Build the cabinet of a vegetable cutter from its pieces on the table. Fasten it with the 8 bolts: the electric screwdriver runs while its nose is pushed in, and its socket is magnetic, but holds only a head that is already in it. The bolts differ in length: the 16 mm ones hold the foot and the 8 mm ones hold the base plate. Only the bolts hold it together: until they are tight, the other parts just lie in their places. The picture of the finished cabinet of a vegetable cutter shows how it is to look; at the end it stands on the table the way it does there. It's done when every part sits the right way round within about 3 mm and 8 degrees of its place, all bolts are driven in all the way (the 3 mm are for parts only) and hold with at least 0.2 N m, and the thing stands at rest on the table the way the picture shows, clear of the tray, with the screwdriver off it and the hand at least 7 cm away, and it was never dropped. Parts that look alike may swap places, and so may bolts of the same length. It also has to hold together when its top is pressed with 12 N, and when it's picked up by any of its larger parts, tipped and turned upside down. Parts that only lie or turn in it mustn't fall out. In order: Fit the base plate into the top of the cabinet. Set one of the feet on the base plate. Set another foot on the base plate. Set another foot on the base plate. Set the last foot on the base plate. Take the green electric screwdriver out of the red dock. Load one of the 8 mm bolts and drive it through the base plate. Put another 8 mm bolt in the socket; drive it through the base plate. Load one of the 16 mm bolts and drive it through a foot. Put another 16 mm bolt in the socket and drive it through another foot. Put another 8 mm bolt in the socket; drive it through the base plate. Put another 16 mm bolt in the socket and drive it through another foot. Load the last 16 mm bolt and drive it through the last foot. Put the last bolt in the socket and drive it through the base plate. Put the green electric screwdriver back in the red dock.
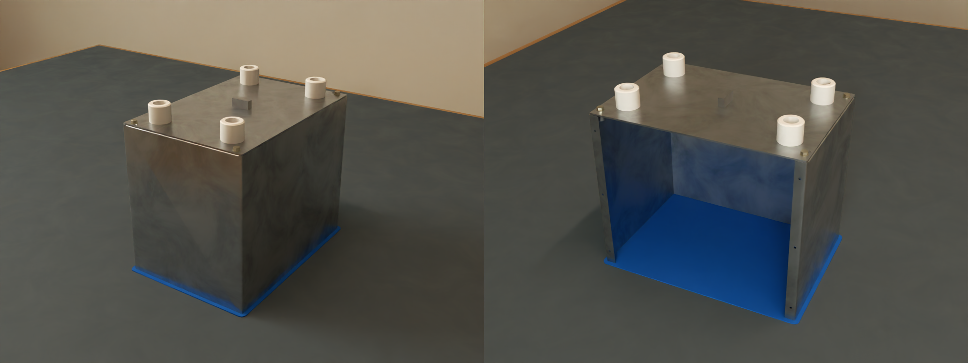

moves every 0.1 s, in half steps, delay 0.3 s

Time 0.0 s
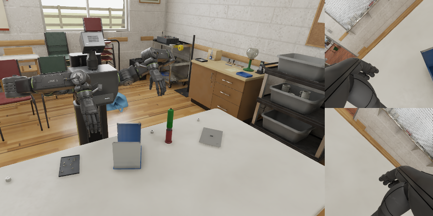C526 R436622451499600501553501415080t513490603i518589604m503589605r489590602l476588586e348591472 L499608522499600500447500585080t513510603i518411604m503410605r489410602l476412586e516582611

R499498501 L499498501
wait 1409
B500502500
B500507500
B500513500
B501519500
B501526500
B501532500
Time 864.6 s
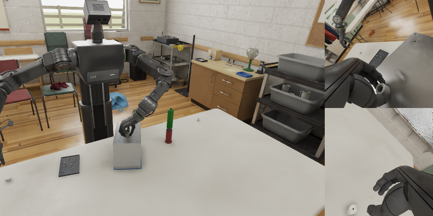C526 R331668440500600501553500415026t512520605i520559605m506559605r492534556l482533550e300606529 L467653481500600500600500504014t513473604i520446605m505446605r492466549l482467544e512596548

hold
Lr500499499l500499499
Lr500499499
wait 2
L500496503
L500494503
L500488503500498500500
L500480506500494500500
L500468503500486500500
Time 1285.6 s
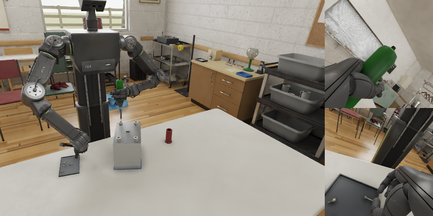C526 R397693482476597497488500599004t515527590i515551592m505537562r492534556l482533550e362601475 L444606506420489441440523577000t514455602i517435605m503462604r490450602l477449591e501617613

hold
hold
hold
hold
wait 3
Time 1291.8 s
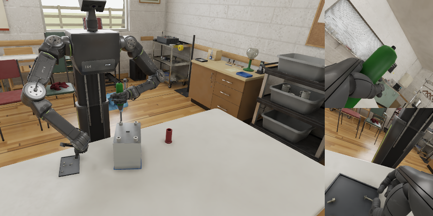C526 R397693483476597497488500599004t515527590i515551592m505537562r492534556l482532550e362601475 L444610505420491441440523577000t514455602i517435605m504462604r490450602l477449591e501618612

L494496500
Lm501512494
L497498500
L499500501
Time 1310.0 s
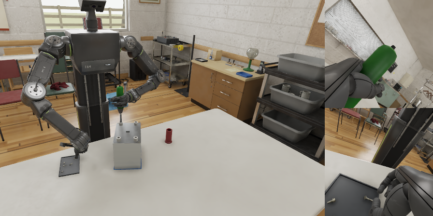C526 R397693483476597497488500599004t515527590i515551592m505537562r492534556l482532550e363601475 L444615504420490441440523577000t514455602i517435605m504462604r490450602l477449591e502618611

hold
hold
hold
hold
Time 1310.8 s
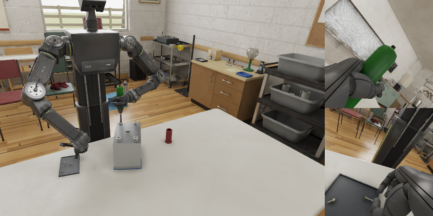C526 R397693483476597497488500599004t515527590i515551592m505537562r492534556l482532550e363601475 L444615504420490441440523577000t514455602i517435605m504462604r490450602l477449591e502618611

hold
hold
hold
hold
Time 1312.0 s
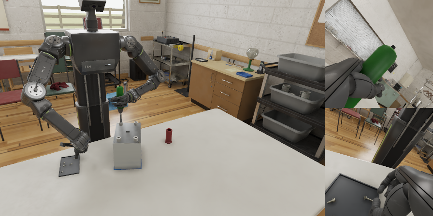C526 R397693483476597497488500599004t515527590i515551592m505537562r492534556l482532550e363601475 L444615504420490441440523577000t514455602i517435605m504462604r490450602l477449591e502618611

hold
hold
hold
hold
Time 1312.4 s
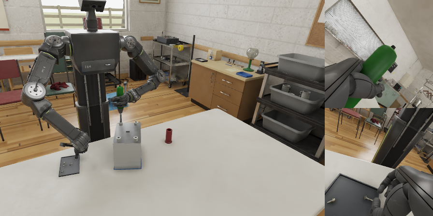C526 R397693483476597497488500599004t515527590i515551592m505537562r492534556l482532550e363601475 L444615504420490441440523577000t514455602i517435605m504462604r490450602l477449591e502618611

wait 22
R497502500 L499502501
R494506500e507498499 L499498501
R492516500500498500500 L499490501
R489524500e520498500 L500482503
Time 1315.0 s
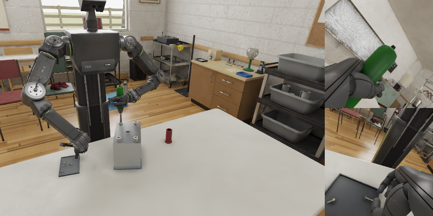C526 R397693483476597497488500599004t515527590i515551592m505537562r492534556l482532550e363601475 L444615504420490441440523577000t514455602i517435605m504462604r490450602l477449591e502618611

R490528502501498499500 L500466503
R493524501e521502501 L501450501
R496516501 L499444501
R497510500 L497454503
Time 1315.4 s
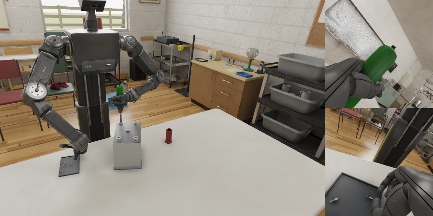C526 R396695482476597497487500599004t515527590i515551592m505537562r492534556l482532550e364601475 L444614504420490441440522577000t514455602i517435605m504462604r490450602l477449591e501618611

R499506501 L497470503
hold
L499494501
Rt499500501i499501501
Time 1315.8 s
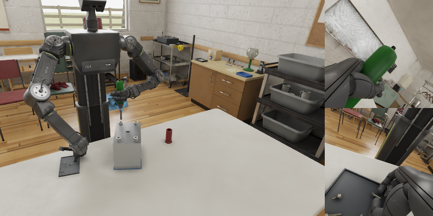C526 R395699482477597497487500599004t515527590i515551592m505537562r492534556l482532550e366601475 L444606504420489441440523577000t514455602i517435605m504462604r490450602l477449591e500619613

hold
hold
hold
hold
hold
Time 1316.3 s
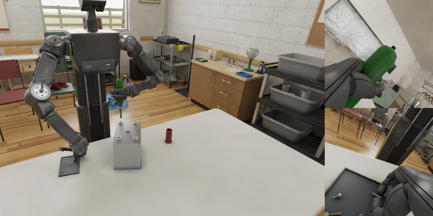C526 R396699482477597497487500599003t515528590i515551591m505537562r492534556l482532550e367601476 L444604504420489441440523577000t514455602i517435605m504462604r490450602l477449591e500619613

Ri499502501
Rt499499502
hold
hold
Ri499502501
hold
hold
hold
Rt498498502i499503501
hold
hold
hold
hold
Rt498498503
hold
Rt498497503
Ri499502501
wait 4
Rt498496502i499501501
hold
hold
Lm501513492
hold
hold
hold
Lm501512494
hold
hold
Lm501513493
hold
Rt499500501i500499500
Rt500502499i501497499r500500499l500500499
Rt500505498i501495498m500500497r500500497l500500498
Ri501495498
Rt500504499l501500498
Ri500497499m500500497r500500498l501501498
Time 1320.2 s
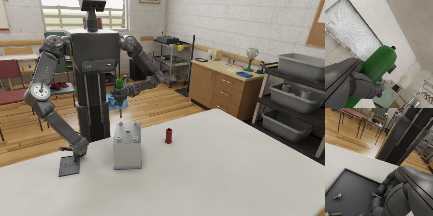C526 R396699482477597497487500599003t515528590i515550592m505537562r492534556l482533550e366601475 L444604504420489441440523577000t514455602i517435605m504462604r490450602l477449591e500619613

Rt500502500r500500498
Rt500502500i500498500m500500497r500500498l500500498
Ri500498500m500500497r500500498l500500498
Rt500503499i500497499r500500498
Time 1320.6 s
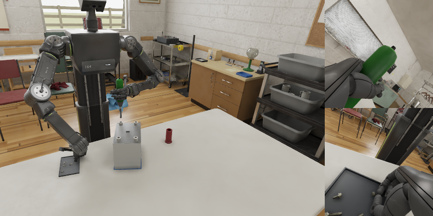C526 R395699482477597497487500599000t515533588i516546590m505537559r492534553l483533548e367601476 L444604504420489441440523577000t514455602i517435605m504462604r490450602l477449591e500619613

Rm500500498r500500498l500500498
Rm500501498r500501498l500501498
hold
hold
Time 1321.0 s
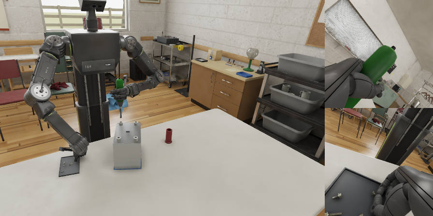C526 R395699482477597497487500599000t515533588i516545590m505537555r492534550l482533545e367601476 L444604504420489441440523577000t514455602i517435605m504462604r490450602l477449591e500619613

R499500501r500501499l500501499 Lt500475486
R499498501
R497492500
R497486500t500503499r499501499
R499476501i501497499
R499472504
R497472503t501504499i501496498
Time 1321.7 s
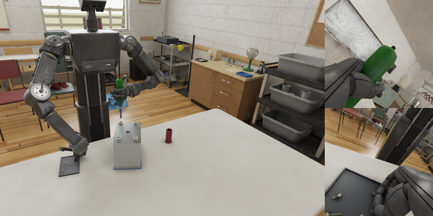C526 R395699482477597497487500599000t515533589i516545590m505538553r492535548l482535543e366601475 L444604504420489441440523577000t514455602i517435605m504462604r490450602l477449591e500619613

R499478501
R499486501
hold
hold
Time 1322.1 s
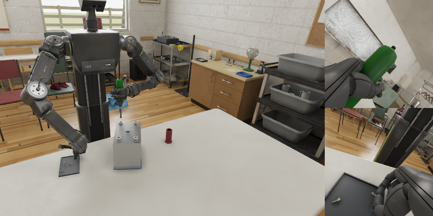C526 R395695482477597497487500599000t515533589i516545591m505538553r491536547l482535542e364598474 L444604504420489441440523577000t514455602i517435605m504462604r490450602l477449591e500619613

hold
hold
hold
hold
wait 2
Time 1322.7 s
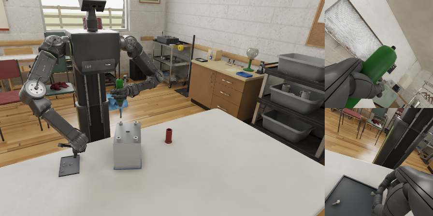C526 R395693482477597497487500599000t515534589i516545591m505538553r491536547l482535542e363597473 L444604504420489441440523577000t514455602i517435605m504462604r490450602l477449591e500619613

R499496501
R499494501499504499500
R499488501501512496500
R499486501503522491500
R499486501506532486500i500496498
R497488500507538484500
R496488499508544483500
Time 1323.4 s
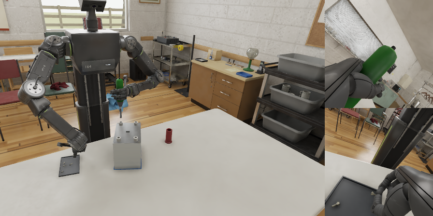C526 R395692482478597498490500600000t515534589i516545591m505538553r491536547l482535542e362597473 L444604504420489441440523577000t514455602i517435605m504462604r490450602l477449591e500619613

R497488497508546483500t501505498
R500488497507548484500
R500488497508548486500
R500488497511548489500
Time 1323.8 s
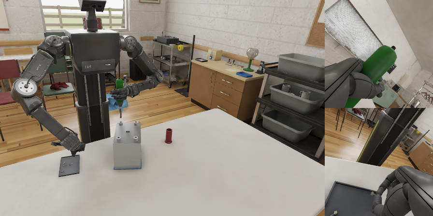C526 R395690482487599506512496599000t515534590i516545591m506538553r491536547l482535542e354596473 L444604504420489441440523577000t514455602i517435605m504462604r490450602l477449591e500619613

R500488497515548490500
R500486497517548491500t500504497 Lt499474485
R501486499518548493500
R503484497518546496500
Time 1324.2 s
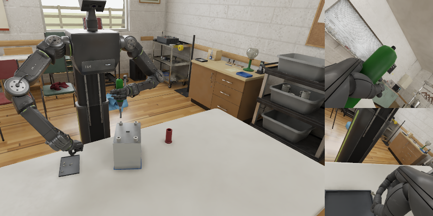C526 R396688482497599513538489592000t515534590i516545591m505538553r491536547l482535542e346595475 L444604504420489441440523577000t514455602i517435605m504462604r490450602l477449591e500619613

R503484497523546497500
R504484499524544498500
R506486497527544498500 Lm501512493
R507486499527544498500
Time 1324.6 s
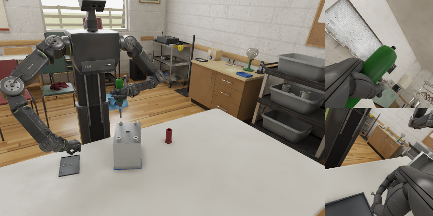C526 R397686482505597523560478577000t515534590i516545591m505538553r491536547l482535542e339596477 L444604504420489441440523577000t514455602i517435605m504462604r490450602l477449591e500619613

R508484497528544500500
R507484499527544501500
R507484499527542501500
R507484499527542501500
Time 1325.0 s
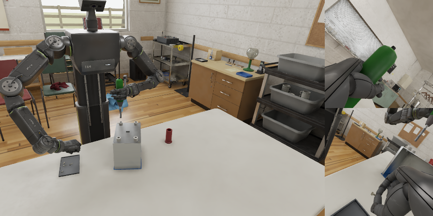C526 R398684481513592536577468555000t515534589i516545591m506538553r491536547l482535542e336597479 L444604504420489441440523577000t514455602i517435605m504462604r490450602l477449591e500619613

R507484499530542501500
R507484499530542501500 Lm501512494
R507486499530540501500
R507486499531540503500
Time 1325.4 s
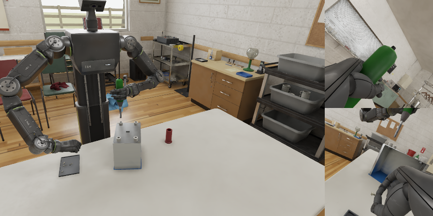C526 R400681481522586546588462529000t515534589i516545591m506538553r491536547l482535542e333598482 L444604504420489441440523577000t514455602i517435605m504462604r490450602l477449591e500619613

R508484497531540503500
R508484497531540503500
R510484498533540501500
R508484500533540501500
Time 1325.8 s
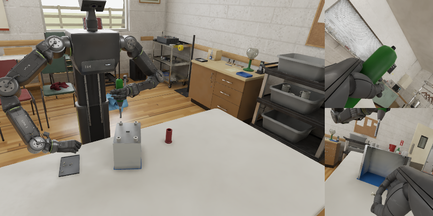C526 R401678481533578554592461501000t515534589i516545591m506538553r491536547l482535542e329599484 L444604504420489441440523577000t514455602i517435605m504462604r490450602l477449591e500619613

R508484500533540501500
R507482499533540501500
R507482499533538501500
R508482500534538503500
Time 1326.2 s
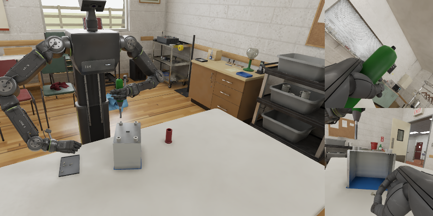C526 R403675480545568559589464473000t515534589i516545591m506538553r491536547l482535542e326599486 L444604504420489441440523577000t514455602i517435605m504462604r490450602l477449591e500619613

R510482498535536501500 L499498501
R513480498535534498500 L493496499500500500500
R514478500537532494500 L484488490497502503500
R517474500538530490500 L467480476494504506500
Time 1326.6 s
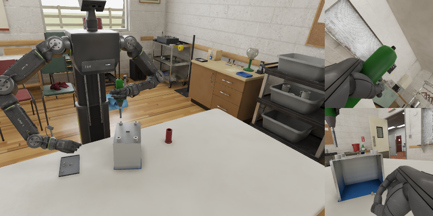C526 R405672479557557559581473448000t515534589i516544591m506538553r491536547l482535542e322599489 L444604504420489441440523577000t514455602i517435605m504462604r490450602l477449591e500619613

R518470498541526484500 L450468459492506509500
R521466498541522481500e504510504 L432460444490506513500
R521464498541520476500 L419454434489508514500
R520464500539518474500 L413454429487508516500e431538393
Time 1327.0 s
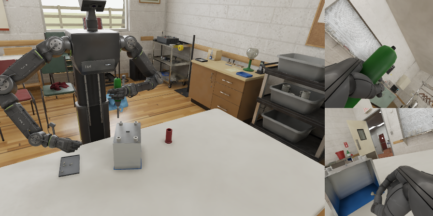C526 R408668479569542559569484430000t515534589i516544591m506538553r491536547l482535542e320599491 L441602502420486442441523577000t514455602i517435605m504462604r490450602l477449591e498621610

R517466500538516476500 L416462431487510516500e424534400
R514470503534512477500 L425476440487508516500e429524416
R513476504528510480500 L439490457489508514500
R510484504520506486500 L459500474
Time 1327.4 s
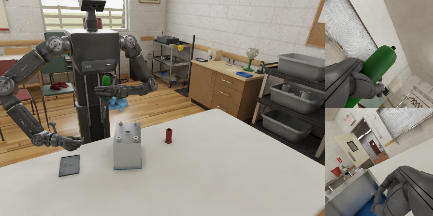C526 R412662478580519557559493420000t515534589i516544591m506538553r491536547l482535542e320601492 L428595490419475447442523578000t514455602i517435605m504462604r490450602l477449591e489628595

L479504487494504506500
hold
L497502500
hold
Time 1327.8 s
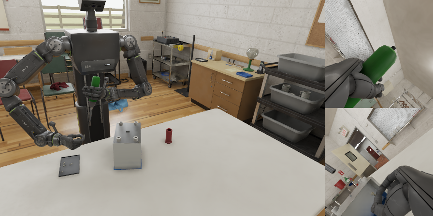C526 R414658478584501555555500416000t515534589i516544591m506538553r491536547l482535542e321603494 L418593483419465452443523579000t514455602i517435605m504462604r490450602l477449591e480630582

hold
hold
R500498503
hold
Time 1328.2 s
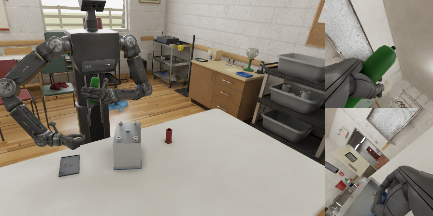C526 R414657478584500554554501416000t515534589i516544591m506538553r491536547l482535542e321603494 L417593482419464453444524579000t514455602i517435605m504462604r490450602l477449591e480630580

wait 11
Lt500475486
hold
Rt501505498
hold
hold
hold
Ri501496498
hold
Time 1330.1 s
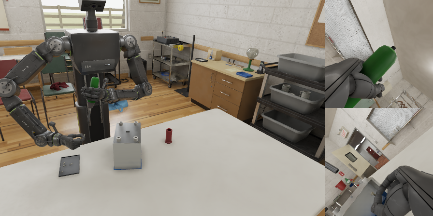C526 R414657478584500554554500416000t515534590i516544591m506538553r491536547l482535542e321603494 L417593482419464453444524579000t514455602i517435605m504462604r490450602l477449591e480630580

hold
hold
hold
hold
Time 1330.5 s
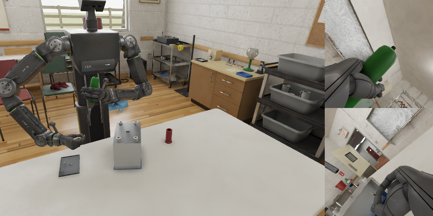C526 R414657478584500554554500416000t515534590i516545591m505538553r491536547l482535542e321603494 L417593482419464453444524579000t514455602i517435605m504462604r490450602l477449591e480630580

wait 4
R503498503500500497500 L499504504
R503498503501500496500 L497514503
R504500501501500493500 L492536500499504499500
R506500503501500493500 L486560497497508497500
R506500500503500494500 L483574494497510497500
L483574494499510496500
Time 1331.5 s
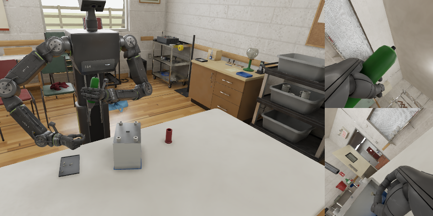C526 R414657478584499554554500416000t515535590i516545591m505538553r491536547l482535542e322604494 L417594482419464453444524579000t514455602i517435605m504462604r490450602l477449591e480630580

R501498501 L486556494500508497500
L490534499
L494514500t499474485
hold
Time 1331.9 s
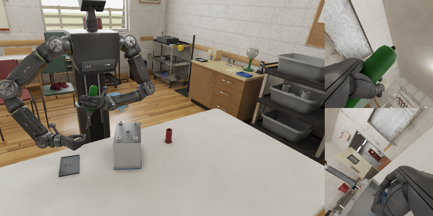C526 R415657478584496554554499416000t515535590i516545591m505538553r491536547l482535542e323605494 L415603481417464457447525581000t514455602i517435605m504462604r490450602l477449591e484627575

L500500503
hold
hold
hold
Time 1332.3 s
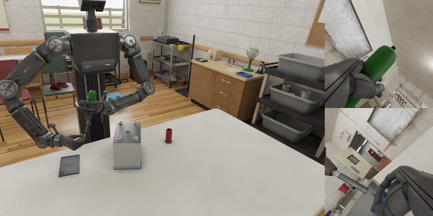C526 R415657478584496554554500416000t515535590i516545591m505538553r491536547l482535542e323605494 L413610481416464459449525582000t514455602i517435605m504462604r490450602l477449591e484626573

hold
hold
hold
hold
hold
hold
hold
hold
hold
hold
hold
hold
hold
Rt501505497
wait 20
R501496504
R503496506
hold
R503496506
R501496504500498500500 Lt500475486
R501494504500496500500
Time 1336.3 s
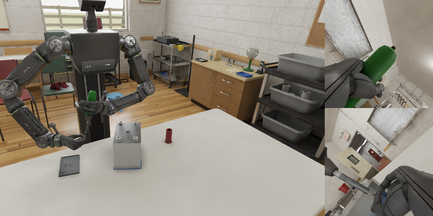C526 R415657478584496554554500416000t515535590i516545591m505538553r491536547l482535542e323605494 L413610481416464459449525582000t514455602i517435605m504462604r490450602l477449591e484626573

R503492503500494500500
R503490503501492501500
R503490503501490501500
R501492501501492501500
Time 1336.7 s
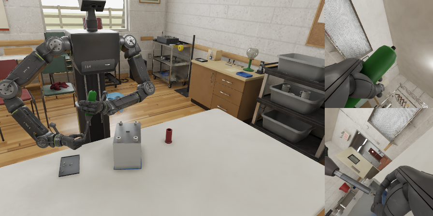C526 R415657478583496555555500417000t515535590i516545591m505538553r491536547l482535542e323605494 L413610481416464459449525582000t514455602i517435605m504462604r490450602l477449591e484626573

R500494503500498500500
R500496503
hold
hold
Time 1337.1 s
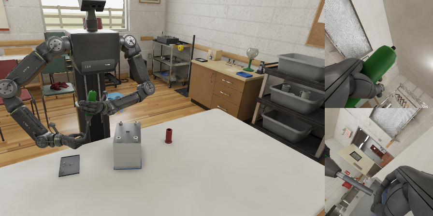C526 R415655478580496559559501420000t515534590i516545591m505538553r491536547l482535542e324604492 L413610481416464459449525582000t514455602i517435605m504462604r490450602l477449591e484626573

hold
hold
hold
hold
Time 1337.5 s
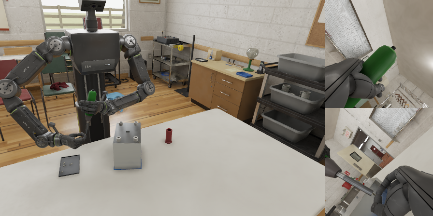C526 R415655478581495559559501419000t515534590i516545591m505538553r491536547l482535542e323604492 L413610481416465459449525582000t514455602i517435605m504462604r490450602l477449591e484626573

hold
hold
hold
hold
Lm501512494
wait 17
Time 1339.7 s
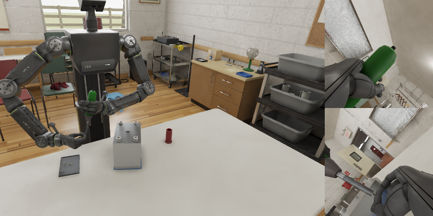C526 R415655478581495559559501419000t515534590i516545591m505538553r491536547l482535542e323604492 L413610481416465459449525582000t514455602i517435605m504461605r490450602l477449591e484626573

hold
Lm501513493
hold
hold
Lt499474485m501512493
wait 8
Rt502505497 Lm501511494
hold
hold
Ri500496498
Rt501505497
hold
hold
